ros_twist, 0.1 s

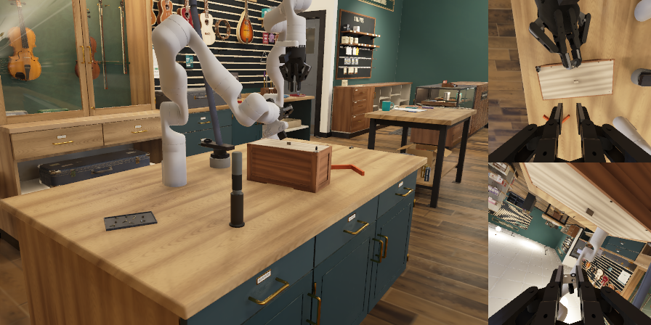R 416 -102 286, -28 95 -17, -82 -32 -46, 19. L 417 -24 396, 1 0 -100, -100 -2 -1, 21. Camera 1226 -1304 464, -62 75 -24, 77 64 1

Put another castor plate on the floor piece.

right_twist: {linear: {x: 0.026, y: 0.142, z: 0.020}, angular: {x: 0.04, y: 0.72, z: -0.13}}
right_gripper: {position: 0.000}
left_twist: {linear: {x: 0.000, y: 0.000, z: 0.000}, angular: {x: 0.00, y: 0.00, z: 0.00}}
left_gripper: {position: 0.021}
